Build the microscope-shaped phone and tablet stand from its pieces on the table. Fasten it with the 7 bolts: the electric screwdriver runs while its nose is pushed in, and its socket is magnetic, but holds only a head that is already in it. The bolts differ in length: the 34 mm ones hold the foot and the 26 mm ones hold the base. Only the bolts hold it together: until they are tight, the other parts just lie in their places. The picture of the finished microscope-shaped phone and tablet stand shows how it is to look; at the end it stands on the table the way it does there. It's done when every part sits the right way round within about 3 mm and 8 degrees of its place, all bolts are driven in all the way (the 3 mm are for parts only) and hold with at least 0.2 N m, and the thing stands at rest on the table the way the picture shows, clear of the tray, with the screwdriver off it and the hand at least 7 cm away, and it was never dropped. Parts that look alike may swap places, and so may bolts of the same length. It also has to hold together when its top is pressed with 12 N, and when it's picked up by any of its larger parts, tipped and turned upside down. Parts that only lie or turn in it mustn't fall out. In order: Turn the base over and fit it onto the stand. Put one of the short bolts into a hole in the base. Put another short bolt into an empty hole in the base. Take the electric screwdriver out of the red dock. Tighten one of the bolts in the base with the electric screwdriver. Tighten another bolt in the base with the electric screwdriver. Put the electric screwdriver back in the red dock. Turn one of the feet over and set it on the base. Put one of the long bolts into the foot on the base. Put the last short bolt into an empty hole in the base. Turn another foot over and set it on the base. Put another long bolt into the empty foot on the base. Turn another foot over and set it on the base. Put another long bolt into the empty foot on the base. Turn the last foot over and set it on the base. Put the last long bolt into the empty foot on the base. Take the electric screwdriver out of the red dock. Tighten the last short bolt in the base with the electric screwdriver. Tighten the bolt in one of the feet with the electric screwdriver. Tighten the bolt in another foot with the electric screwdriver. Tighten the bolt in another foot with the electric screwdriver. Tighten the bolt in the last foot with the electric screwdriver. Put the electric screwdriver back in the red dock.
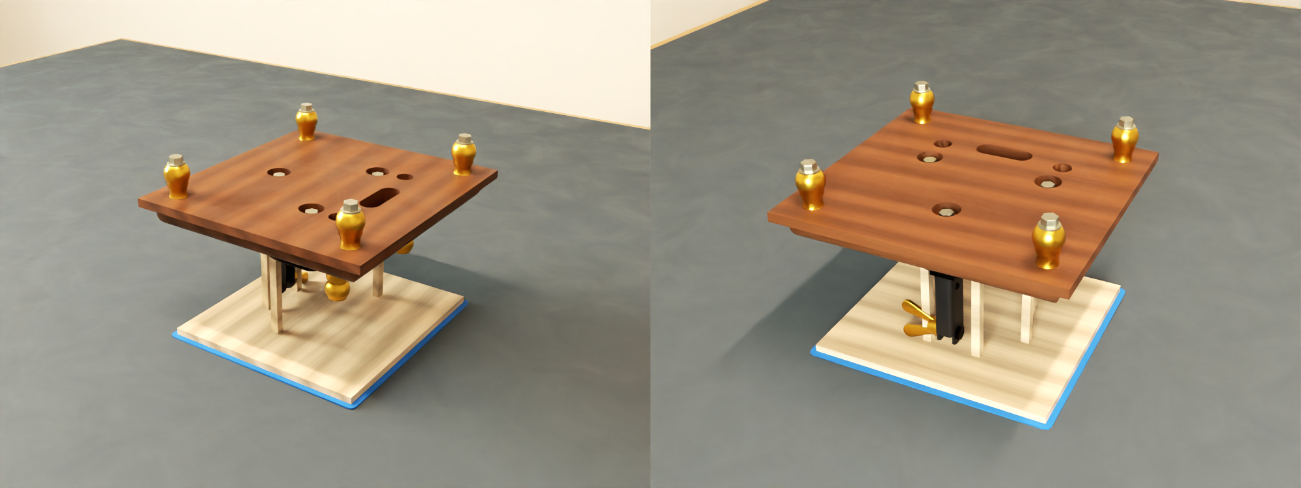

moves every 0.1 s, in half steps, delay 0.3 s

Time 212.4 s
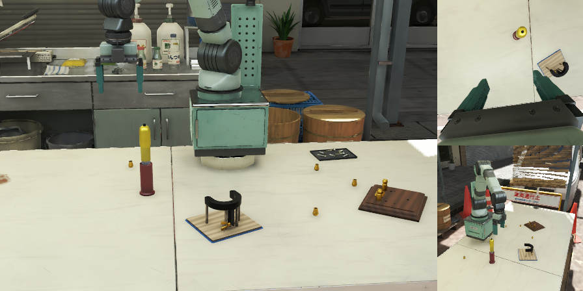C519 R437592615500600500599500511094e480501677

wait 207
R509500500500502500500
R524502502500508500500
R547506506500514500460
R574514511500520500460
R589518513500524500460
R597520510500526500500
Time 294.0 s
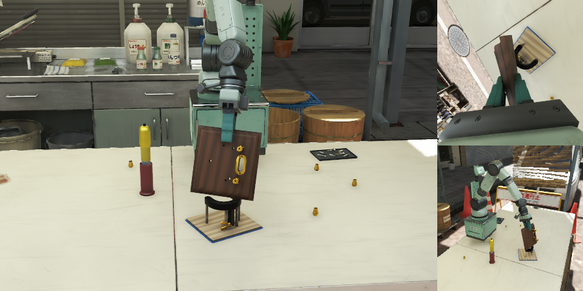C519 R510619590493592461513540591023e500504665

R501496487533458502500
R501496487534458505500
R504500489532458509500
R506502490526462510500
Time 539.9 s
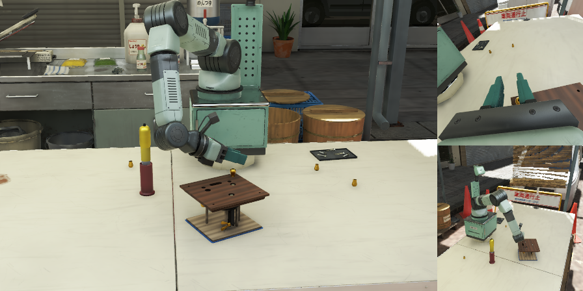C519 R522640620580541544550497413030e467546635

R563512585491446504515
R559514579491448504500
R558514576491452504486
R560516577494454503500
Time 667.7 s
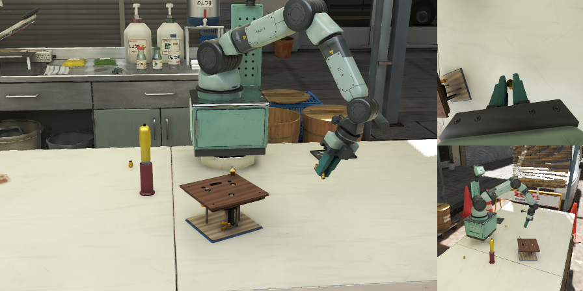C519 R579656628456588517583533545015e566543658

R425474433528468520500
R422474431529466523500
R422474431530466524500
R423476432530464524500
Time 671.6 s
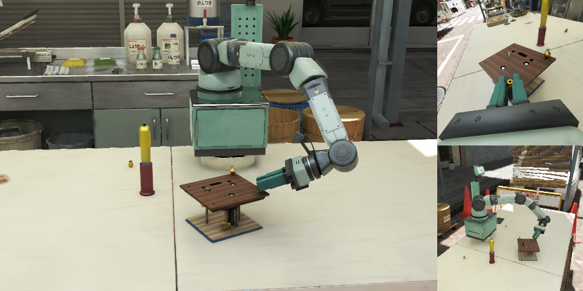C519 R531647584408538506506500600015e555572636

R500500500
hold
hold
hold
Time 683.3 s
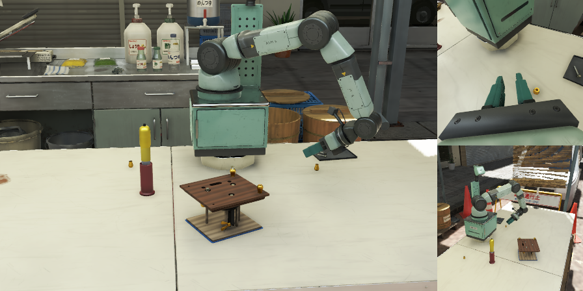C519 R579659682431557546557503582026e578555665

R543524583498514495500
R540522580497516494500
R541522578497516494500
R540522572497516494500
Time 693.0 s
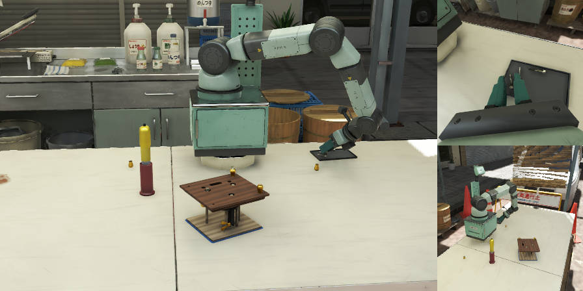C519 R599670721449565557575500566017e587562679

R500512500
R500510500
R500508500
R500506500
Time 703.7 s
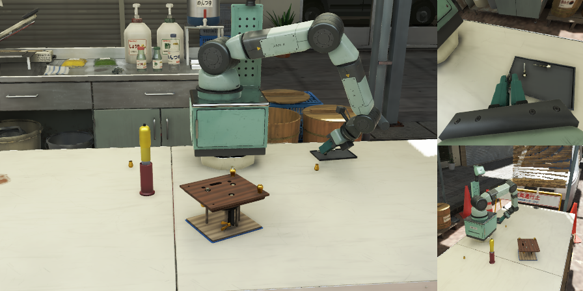C519 R597669716453568556578503562011e586559678

R458474415479522500500
R457472412479522500500
R453472408481524501500
R452474409484522500500
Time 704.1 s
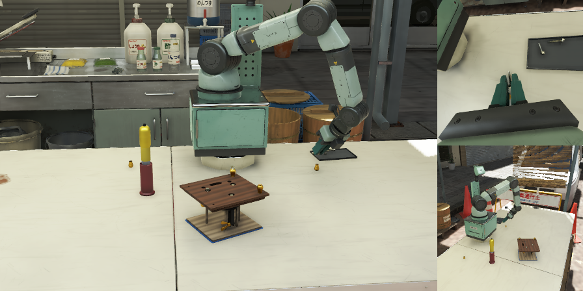C519 R588664698464577553589511544011e577546670

R454476410484520500500
R458476415484520500500
R458474410484520500500
R455472409484520500500
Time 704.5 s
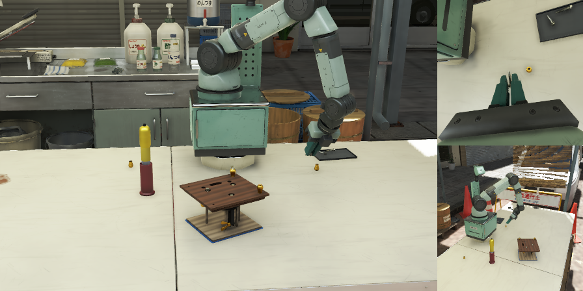C519 R578658679473583548595515527011e567535665

R456474414484518500500
R458476415484518500500
R458474410484520500500
R454472406484522500500
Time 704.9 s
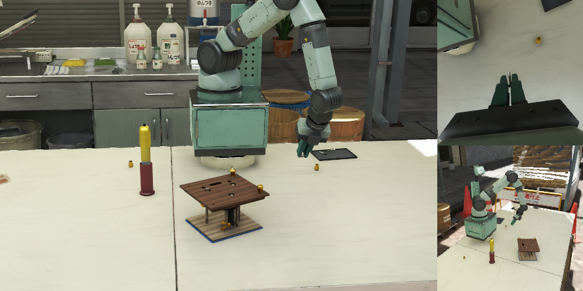C519 R569653660480589542598517511011e557528661

R453472408484520500500
R455474409484520500500
R457476412484520500500
R456478414484520500500
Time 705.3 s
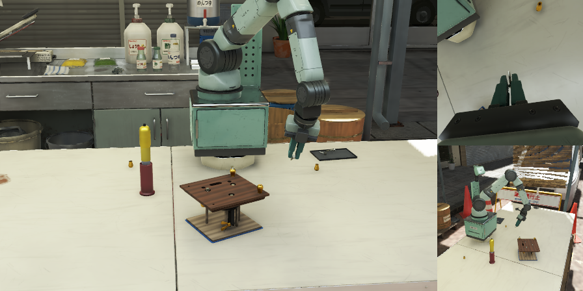C519 R560647641486593534598517494011e549523659

R456480411482520499500
R453480408481522501500
R451482407481524501500
R455484409479524500500
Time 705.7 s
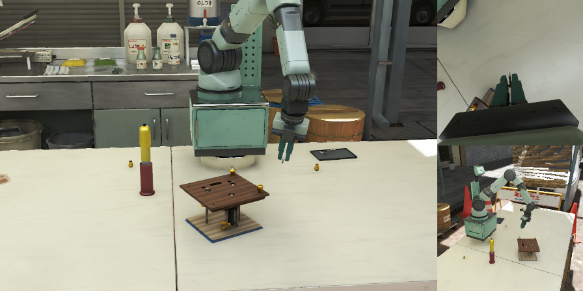C519 R551642622490597524596515478011e542521656

R455484409479524500500
R456488414479524500500
R459494418479524500500
R460496423479524500500
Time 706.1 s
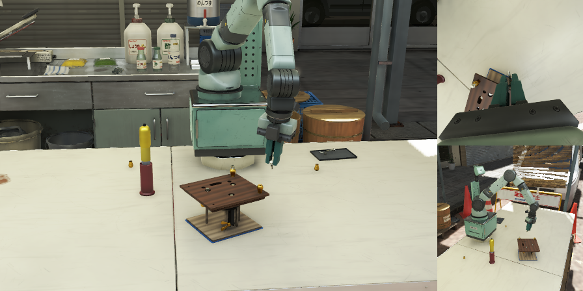C519 R541638602493599512591511459011e537521652

R468498439482520499500
R478500461487514499500
R488500477491510500500
R495500488
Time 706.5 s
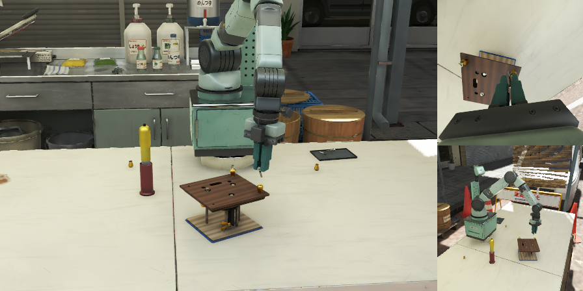C519 R532636585494600499582504443011e533524648

hold
hold
hold
hold
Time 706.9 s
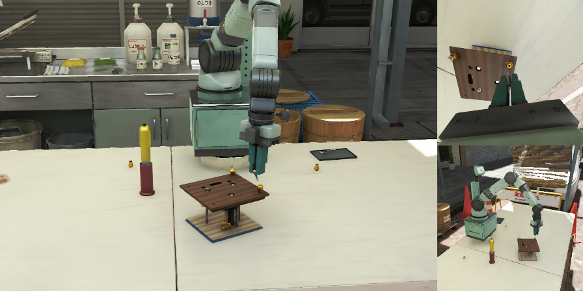C519 R530636581495600494578500438011e532525646

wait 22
R502502501
R503504502
R504508505
R504508505
R505508503
R505508503
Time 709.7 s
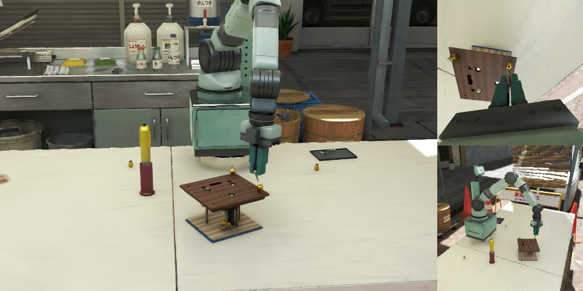C519 R530637581495600494579500438011e533525646

R505510503
R503508504
R502506501
R502504501
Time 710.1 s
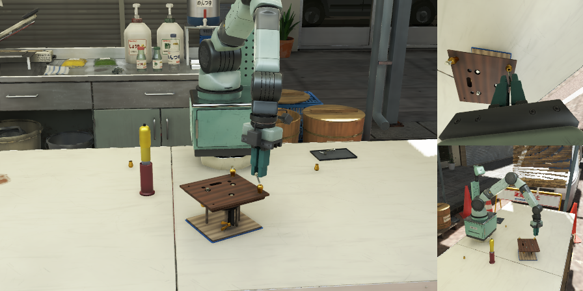C519 R531639582495600494579500438011e533526646

R500504500
R500504500
R500504500
R500504500
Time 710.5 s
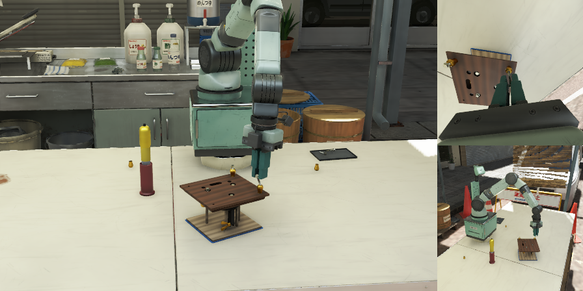C519 R532640582495600494579500438011e534526646

hold
R500500500
hold
hold
hold
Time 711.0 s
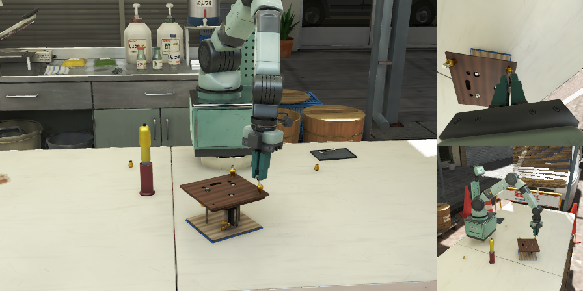C519 R532641582495600494579500438011e534527645

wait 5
R498502499
R499502497500502500500
R499504497
R498504499
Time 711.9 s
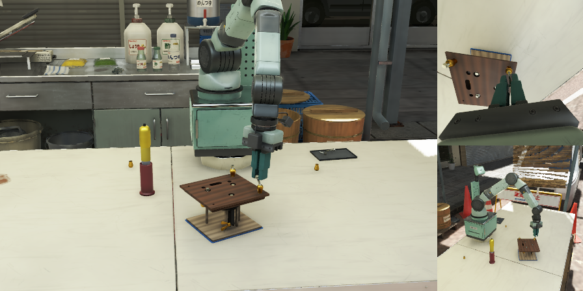C519 R532641582495600494579500438011e534527645

R498504499497500501500
R498502499494500503500
R501502503488500509500
R504502505479500513500
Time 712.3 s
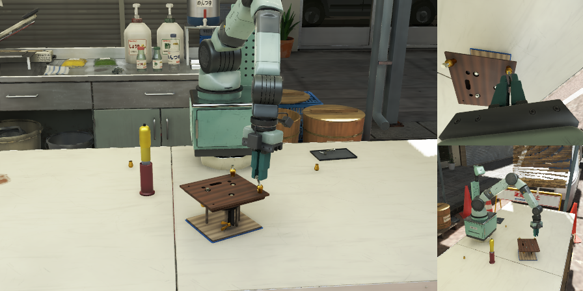C519 R531641582495600494578500437011e534527645

R503500506474500518500
R503500506470500520500
R505500507470500520500
R505502507471500518500
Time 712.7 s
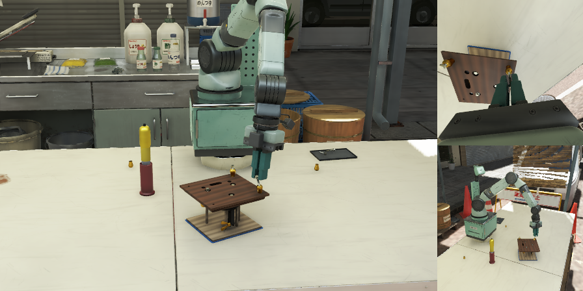C519 R532641582489598485578499437011e538526649

R505504507473500519500
R505504507473500519500
R504502505481500514500
R502500501492500507500
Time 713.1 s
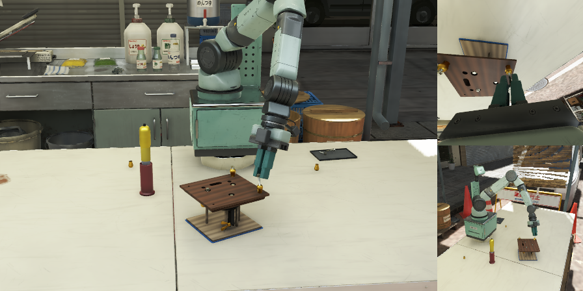C519 R533641584476591465578497438011e554527658

R500500500
hold
hold
hold
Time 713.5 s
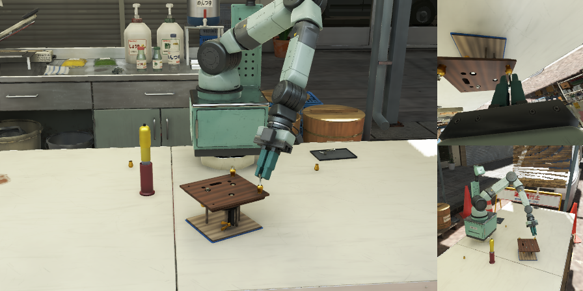C519 R533642585468582453579496439011e567534666

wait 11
R498502499
hold
R498504499
R498508499
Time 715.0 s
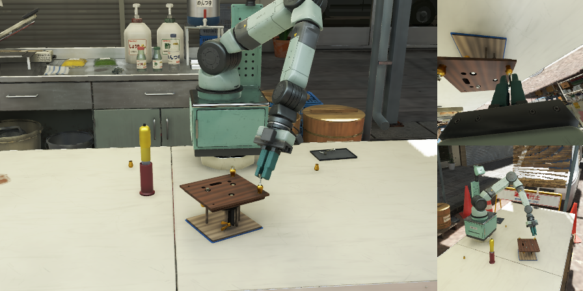C519 R533642585468582453579496439011e567534666

R499512502
R499512502
R500510500
R500508500
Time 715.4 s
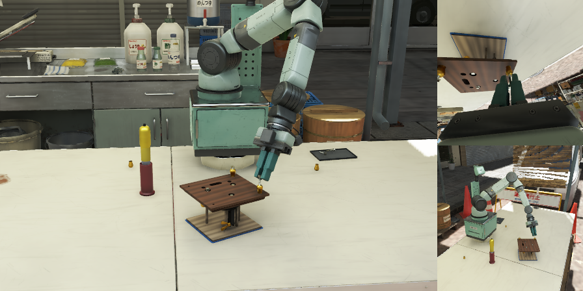C519 R533643584468582454579496438011e567535665

R500508500
R500508500
R500508500
hold
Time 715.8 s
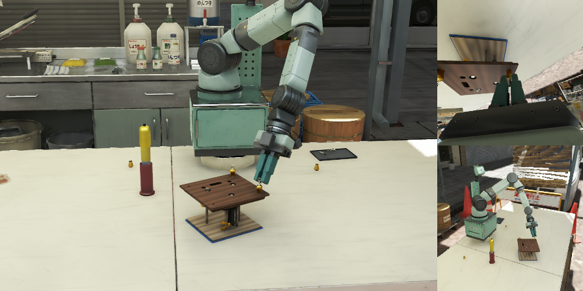C519 R533645584468582453579496438011e567536664

R500502500
hold
hold
hold
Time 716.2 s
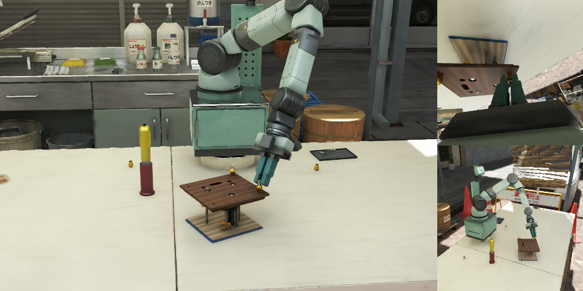C519 R533646585468582453579496439011e567537664

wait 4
R503500499
hold
R500500500500500500514
R500500500500500500511
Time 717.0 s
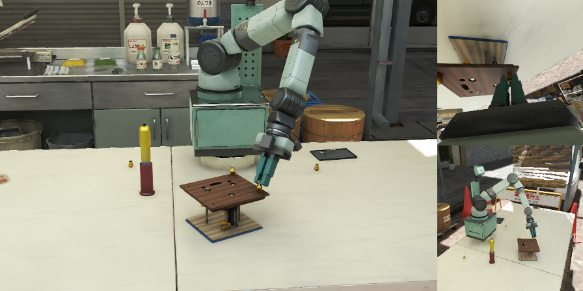C519 R533646584468582453579496439011e567537664

hold
hold
hold
hold
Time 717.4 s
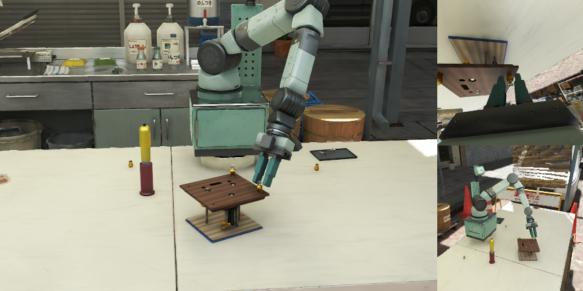C519 R533646584468582453579496438025e568537664

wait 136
R500494500
R500486500
R506478510501498498500
R513474526504496497500
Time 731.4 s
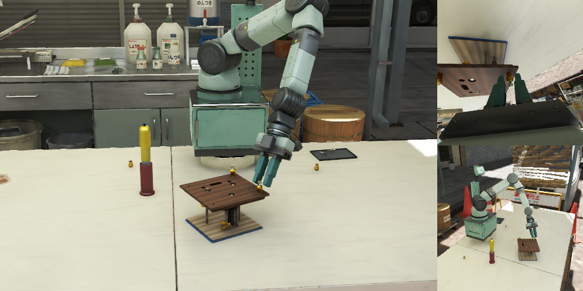C519 R533646584468582453579496438022e568537664

R526480549509492496522
R536494571515490494500
R545506587517488494500
R546514590517488494500
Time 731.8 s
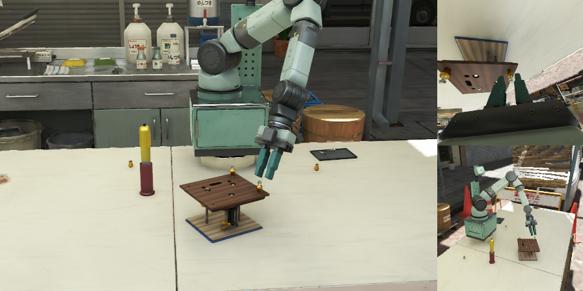C519 R535642588470584454580496440022e566533667

R550516592515488494500
R551518593515490494500
R549522589515490494500
R548526586515492494500
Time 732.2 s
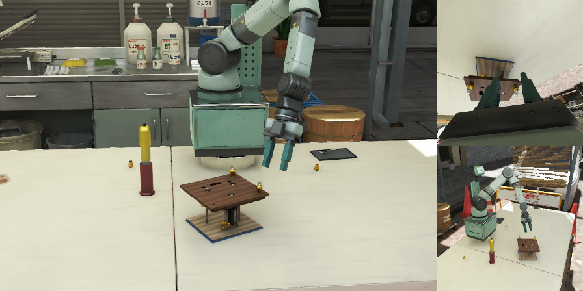C519 R544643606478590462585499447044e564525674

R546526583512492495500
R546528590512490495500
R549530593512490495500
R548532595515490494500
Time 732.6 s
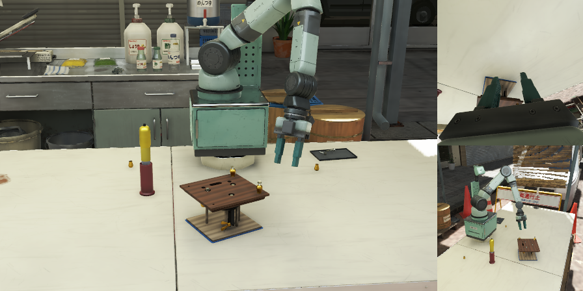C519 R555648625483594470588500453044e565521681

R546530590515492494500
R545528587512492495500
R545528584512492495500
R546528585515490494500
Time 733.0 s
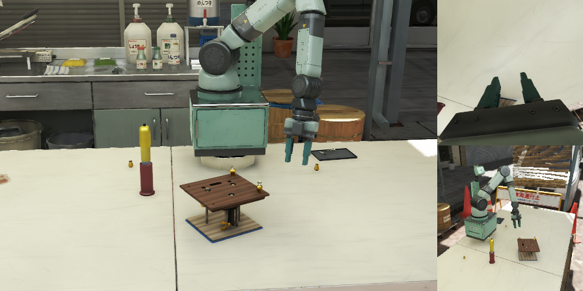C519 R565654645489597477592501460044e567521687

R546526583515490494500
R545524580513490493500
R543524579513490493500
R540524572515490494500
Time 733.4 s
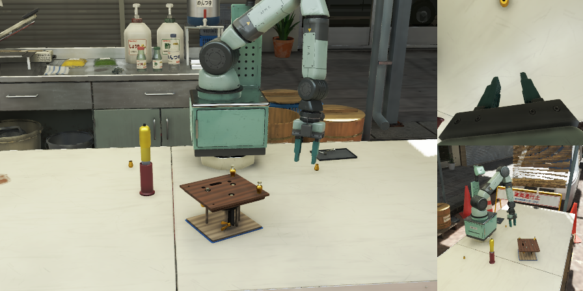C519 R574660663493599486594501466044e570523691

R534520562515490494500
R524514548512492495500
R515506531506494497500
R508502518504498497500
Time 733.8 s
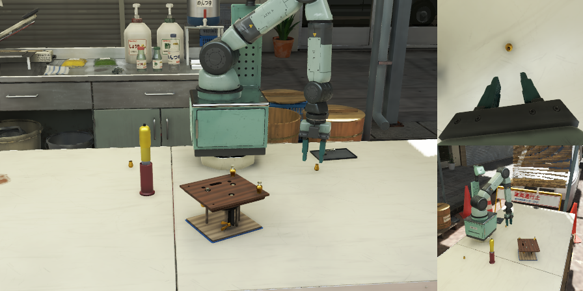C519 R583665679498600495596501473044e573526693

R504502509
R501502503503500499500
hold
hold
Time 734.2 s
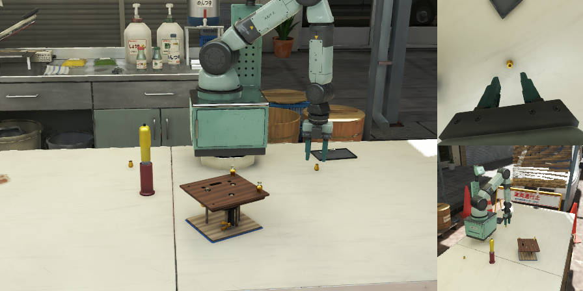C519 R586667685500600499597500476044e574527691

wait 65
R500500500500500500488
R503506506
R506514515
R510524524
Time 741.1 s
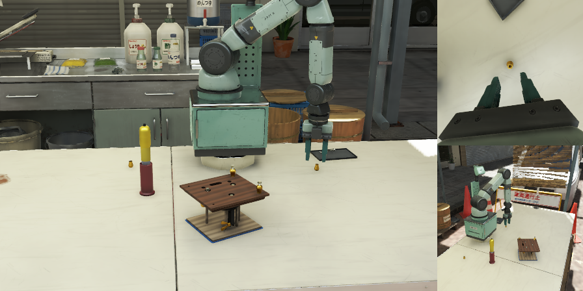C519 R586667685500600500597500476044e574528690

R511530529
R510532528
R507532520
R505524512
